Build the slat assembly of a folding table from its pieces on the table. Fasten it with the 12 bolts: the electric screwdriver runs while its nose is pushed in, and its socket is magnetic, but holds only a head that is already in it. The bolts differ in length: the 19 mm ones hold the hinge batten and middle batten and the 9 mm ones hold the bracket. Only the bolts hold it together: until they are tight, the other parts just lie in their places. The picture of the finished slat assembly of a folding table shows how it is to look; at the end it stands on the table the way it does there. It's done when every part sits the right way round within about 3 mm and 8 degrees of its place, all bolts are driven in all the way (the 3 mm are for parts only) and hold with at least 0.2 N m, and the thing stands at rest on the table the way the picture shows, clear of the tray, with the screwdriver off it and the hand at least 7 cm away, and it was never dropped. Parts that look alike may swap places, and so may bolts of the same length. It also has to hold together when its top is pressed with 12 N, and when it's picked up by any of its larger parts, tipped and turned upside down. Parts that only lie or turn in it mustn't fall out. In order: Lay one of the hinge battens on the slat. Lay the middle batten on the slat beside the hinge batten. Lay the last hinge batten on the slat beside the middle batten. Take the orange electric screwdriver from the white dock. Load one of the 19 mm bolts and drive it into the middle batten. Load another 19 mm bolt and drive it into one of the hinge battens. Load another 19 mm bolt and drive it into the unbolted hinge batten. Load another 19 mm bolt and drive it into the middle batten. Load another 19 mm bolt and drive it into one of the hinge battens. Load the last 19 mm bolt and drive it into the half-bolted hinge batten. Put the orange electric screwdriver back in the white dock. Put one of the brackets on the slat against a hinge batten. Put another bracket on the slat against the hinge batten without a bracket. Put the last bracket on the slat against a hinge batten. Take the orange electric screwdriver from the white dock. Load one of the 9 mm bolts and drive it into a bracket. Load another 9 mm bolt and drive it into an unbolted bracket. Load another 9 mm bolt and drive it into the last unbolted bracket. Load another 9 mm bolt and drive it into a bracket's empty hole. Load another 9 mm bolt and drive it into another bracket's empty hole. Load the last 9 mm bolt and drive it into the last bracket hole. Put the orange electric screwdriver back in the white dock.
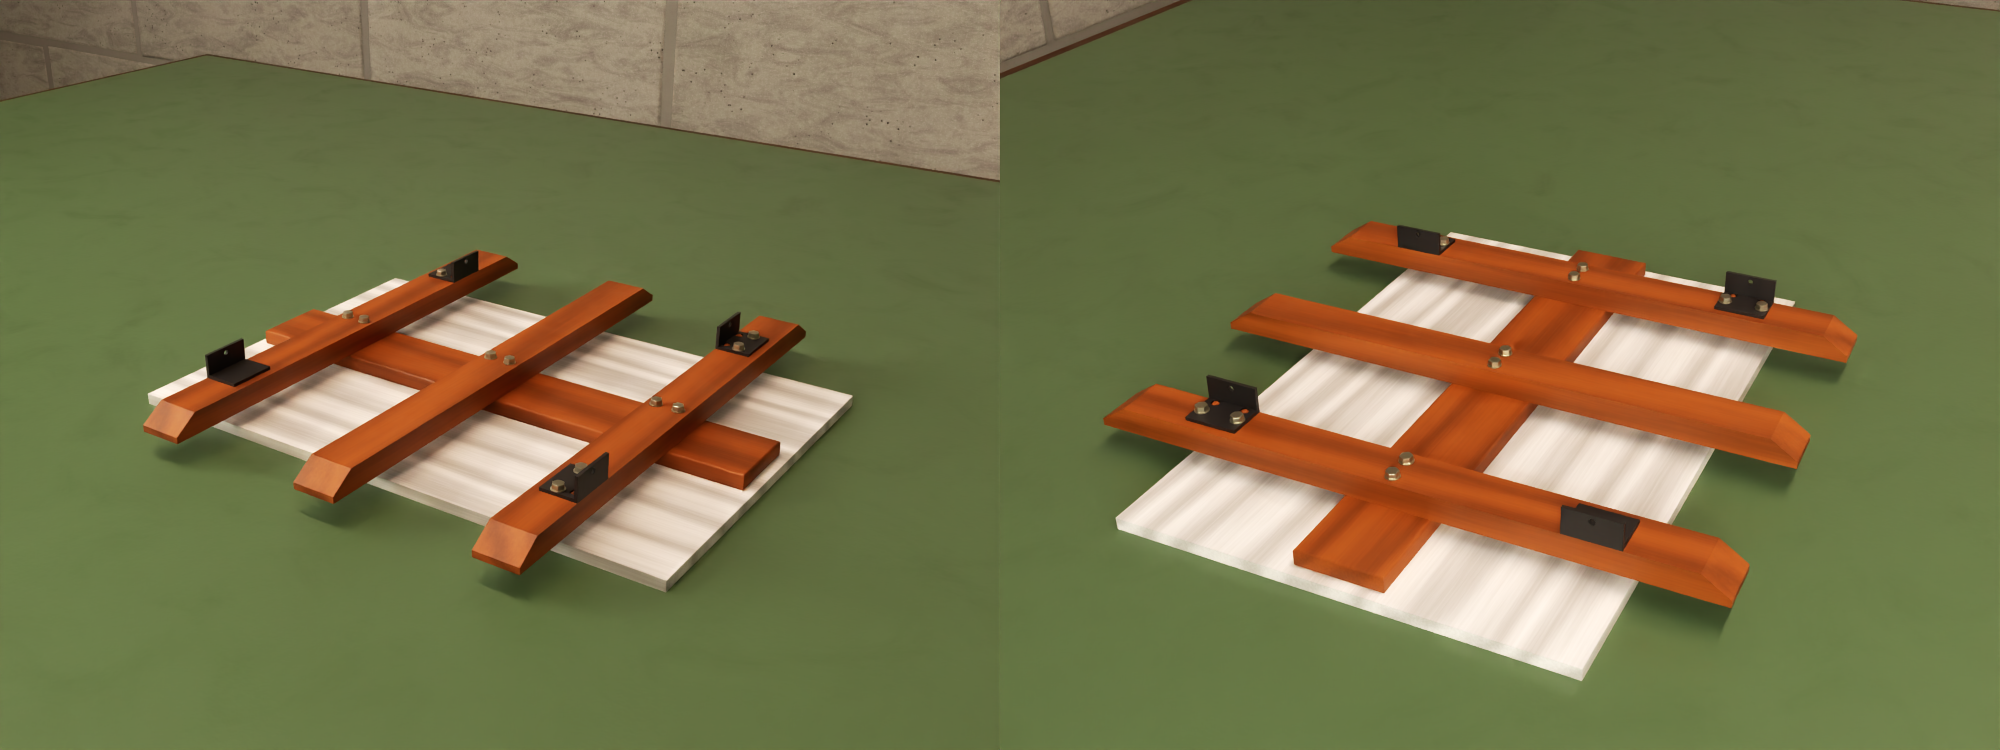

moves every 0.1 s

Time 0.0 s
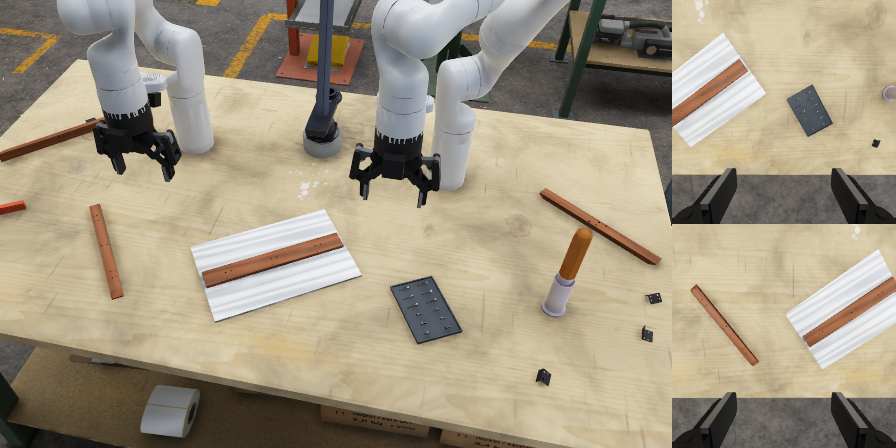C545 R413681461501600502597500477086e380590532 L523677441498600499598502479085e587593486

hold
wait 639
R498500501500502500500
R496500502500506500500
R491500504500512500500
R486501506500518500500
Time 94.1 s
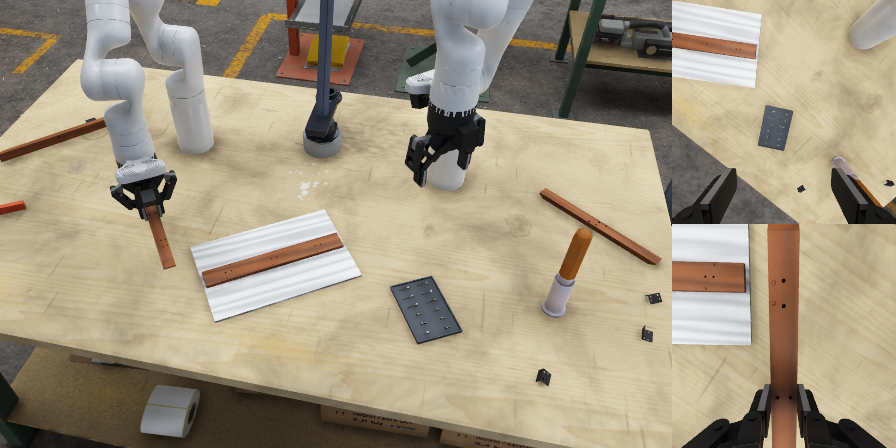C545 R403724481500600498407499462024e398586533 L544674454499600498586502551085e588580519

R548493499 L531509518500473500500
R548495500 L530510518500473500500
R547495499 L530510518500473500500
R547497500 L530510517500473500500
R548498500500501499500 L530510517500473500460
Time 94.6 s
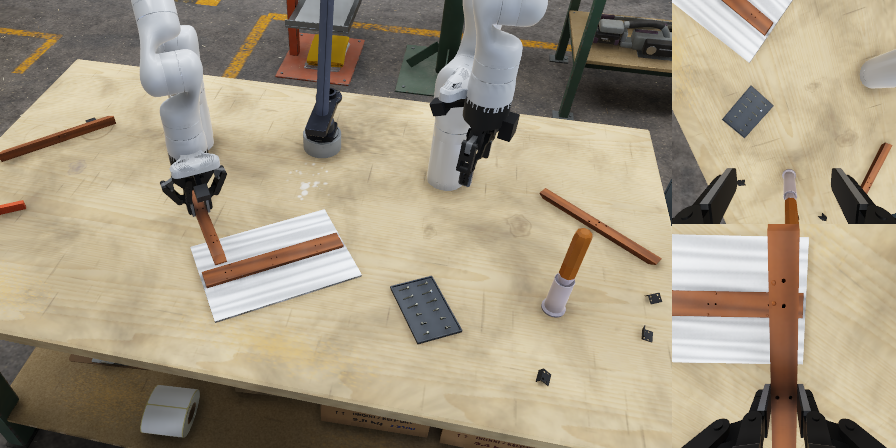C545 R431721481500600498407499462024e409586532 L562680463500600497545502589085e575577537

R548499500 L530511518500473500460
R548499500 L530512517500473500460
R547501500 L530512517500472500479
R547502499 L530512517500472500500
R547504500 L529513517500473500500
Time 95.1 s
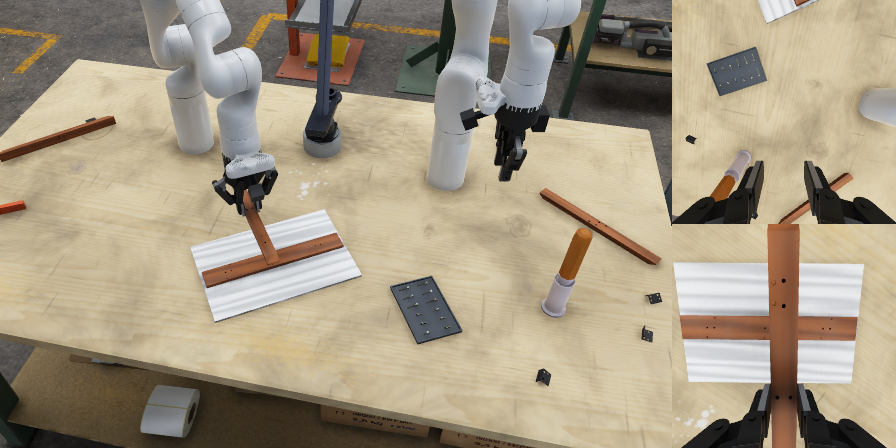C545 R455721481501600498407500463024e421589527 L576686471501600498499502600040e565577543

R547506500 L529513517500473500500
R546509500 L529513517500473500500
R544513500499501500500 L530514517500473500500
R540520500 L530515517500473500500
R535525500 L529515517500473499500
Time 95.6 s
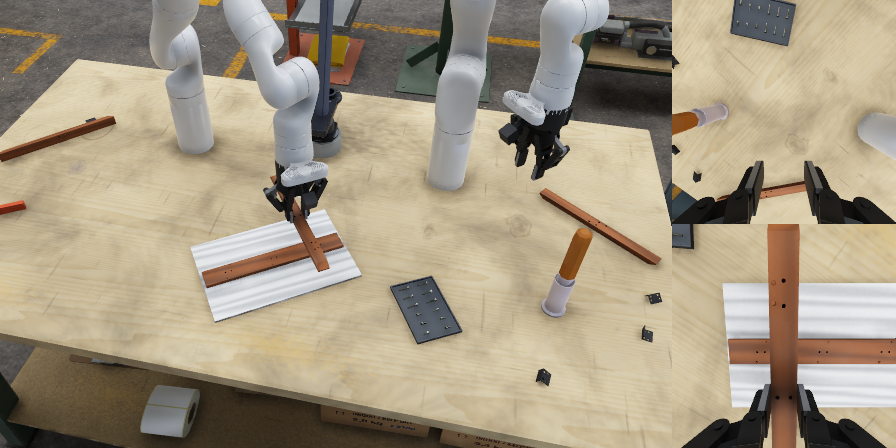C545 R482727481500600498407499464024e437597521 L595694480501600498446502584040e565577542

R526529500 L529514516500473499500
R518528500 L528515516500472500500
R509524499 L528516516500472500500
R504518499500500499500 L528516516500473499500
R500511500 L528517516500473499500e523501498
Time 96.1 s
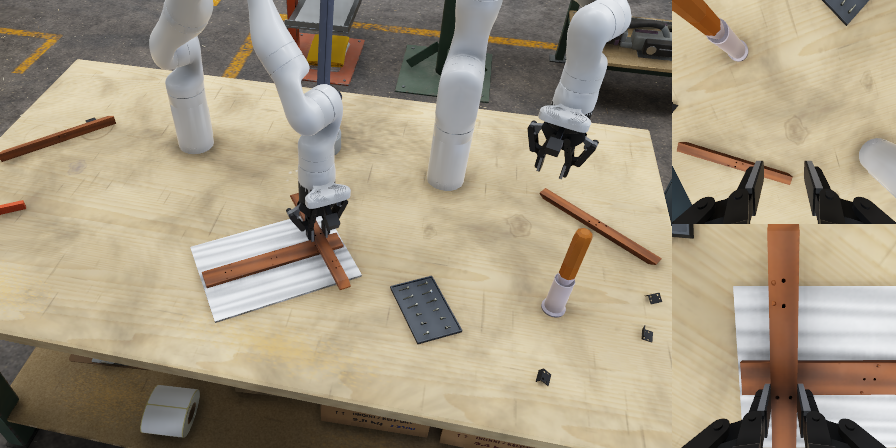C545 R490740480500600498407499464024e447605515 L609702488502600499414502550040e573576540

R499506500 L527518516501473499500
L527518516500473499500
L527518515500473499500
L527519515500473500500
L526520515500473500500
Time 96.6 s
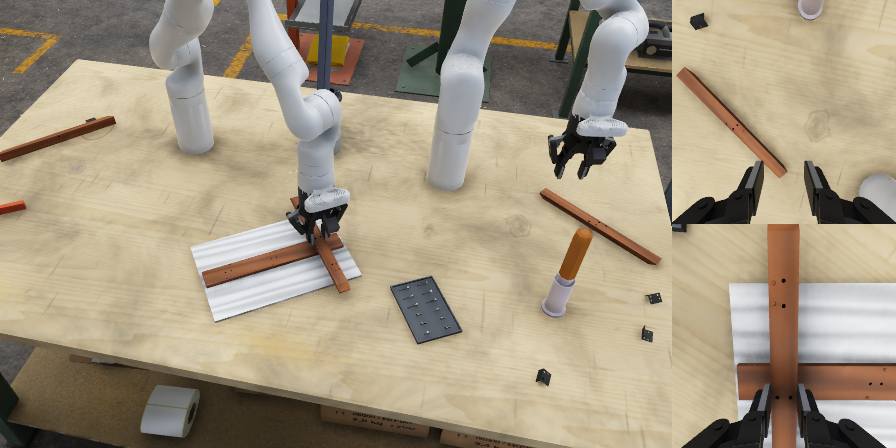C545 R490742480501600498407500464024e447606514 L625711496502600501400502501040e588578538

L525522515500473499500
L523523513500473499500
L521525512501473499500
L518527510501474499500
L513526508500478499500
